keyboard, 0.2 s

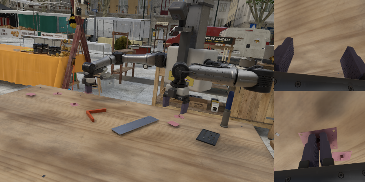R -325 431 1382, 0 100 0, 67 0 -74, 7. L 200 307 832, -1 100 0, 70 0 -71, 88. Base. Camera 501, 2 28 96, 100 -9 0

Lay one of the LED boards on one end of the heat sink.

R> d22 r3 s36 x6
